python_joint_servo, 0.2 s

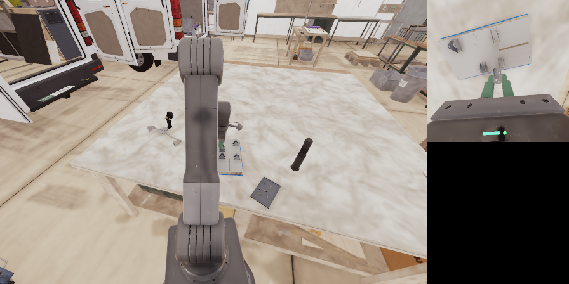R joints 9 44 87 0 49 -80, 545 -138 113, 0 0 -100, -95 32 0, 16. Torso joints 449. Base. Camera -86 -11 736, 73 -10 -68, -13 -99 0
arm.servo_j([0.149, 0.767, 1.525, 0.003, 0.851, -1.392])
arm.gripper.move(0.016)
torso.move(0.449)
base.move(0.000, 0.000, 0.000)

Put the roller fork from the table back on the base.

arm.servo_j([0.232, 0.815, 1.444, 0.002, 0.886, -1.544])
arm.gripper.move(0.000)
